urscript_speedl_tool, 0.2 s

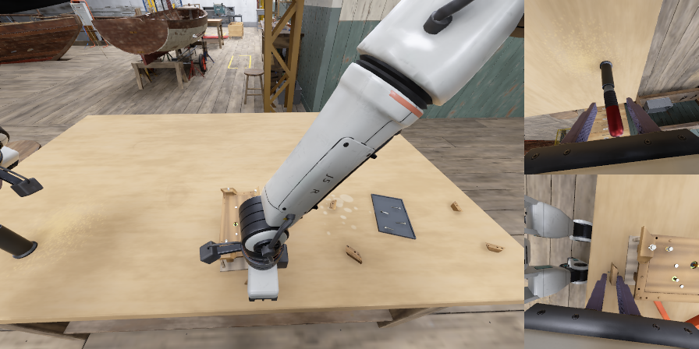R 0 482 152, 0 100 4, -2 -4 100, 23. L -600 316 226, -71 71 -3, 3 -1 -100, 70. Base. Camera 1256, 0 68 73, 100 0 0

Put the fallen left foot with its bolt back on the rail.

speedl(in_tool([0.001, -0.001, 0.002, 0.00, 0.00, 0.00]), a=5) # right
rq_move(237) # right
speedl(in_tool([0.000, 0.000, 0.000, 0.00, 0.00, 0.00]), a=5) # left
rq_move(116) # left
set_base([0.000, 0.000, 0.00])
